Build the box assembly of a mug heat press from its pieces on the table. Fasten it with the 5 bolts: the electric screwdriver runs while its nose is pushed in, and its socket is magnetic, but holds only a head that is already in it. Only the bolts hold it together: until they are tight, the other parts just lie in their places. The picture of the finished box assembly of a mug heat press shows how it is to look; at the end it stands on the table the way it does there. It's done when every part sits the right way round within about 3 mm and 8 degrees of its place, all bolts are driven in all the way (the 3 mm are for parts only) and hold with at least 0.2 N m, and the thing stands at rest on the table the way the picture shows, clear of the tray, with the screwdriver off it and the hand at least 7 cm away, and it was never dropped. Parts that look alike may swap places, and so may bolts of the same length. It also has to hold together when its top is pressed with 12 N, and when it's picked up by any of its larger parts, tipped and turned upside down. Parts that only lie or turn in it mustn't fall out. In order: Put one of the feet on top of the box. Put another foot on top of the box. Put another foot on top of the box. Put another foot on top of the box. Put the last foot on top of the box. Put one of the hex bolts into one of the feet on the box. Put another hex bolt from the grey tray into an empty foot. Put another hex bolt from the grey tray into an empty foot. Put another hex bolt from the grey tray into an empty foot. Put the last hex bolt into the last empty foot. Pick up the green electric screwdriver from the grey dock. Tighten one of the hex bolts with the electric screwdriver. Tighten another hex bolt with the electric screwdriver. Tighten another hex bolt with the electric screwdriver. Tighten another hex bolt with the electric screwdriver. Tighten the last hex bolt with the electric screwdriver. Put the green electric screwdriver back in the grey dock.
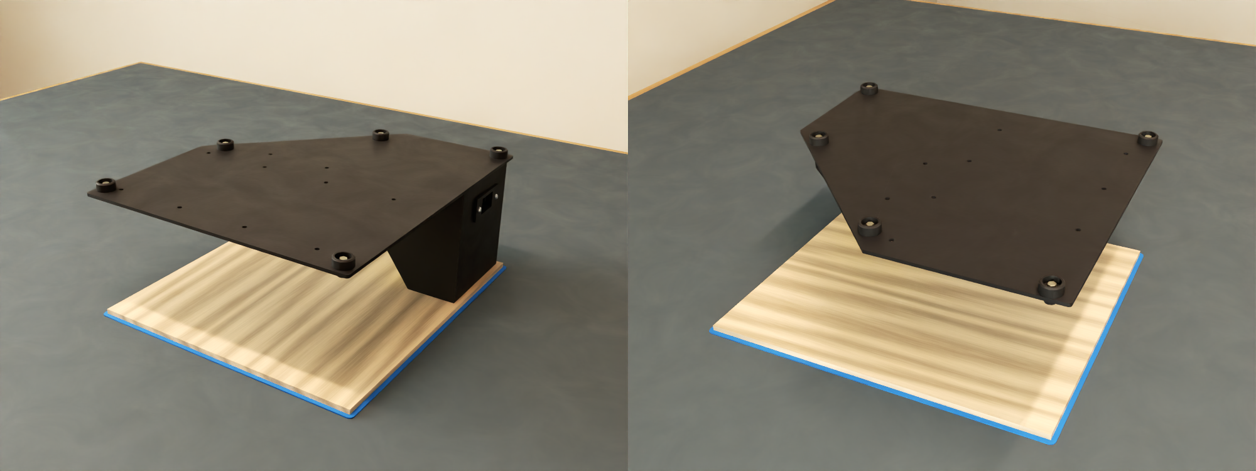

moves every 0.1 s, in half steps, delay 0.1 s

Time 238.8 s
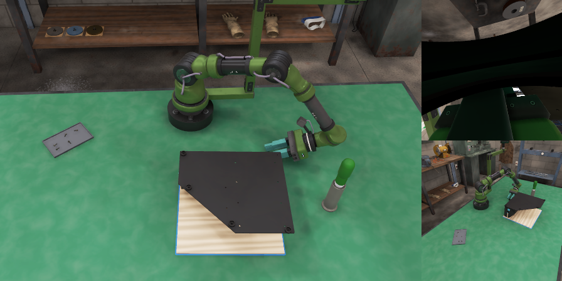C547 R545746463407538500499500400031e546670480

hold
hold
hold
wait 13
R500500500502500501497
hold
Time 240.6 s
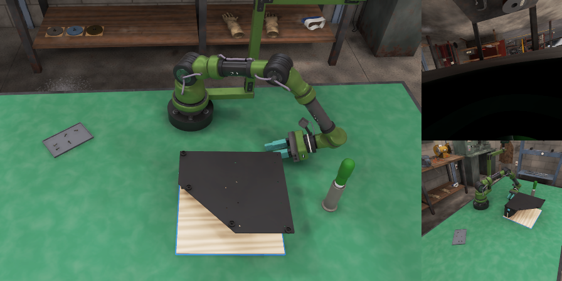C547 R545746463406535501499500400031e546671480

hold
hold
hold
R500500500498500499497
hold
